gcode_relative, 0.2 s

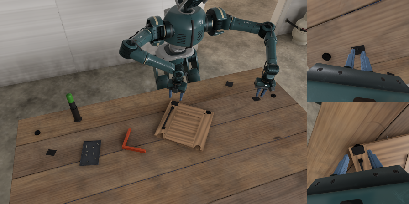R 397 -186 828, -1 -1 -100, 63 78 -1, 56. L 517 346 807, 0 0 -100, -50 -87 0, 18. Base. Camera 1299 -617 1847, -65 21 -73, 30 95 0

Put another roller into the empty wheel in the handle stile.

T2 G91 G1 X-1.8 Y-1.5 Z-14.9
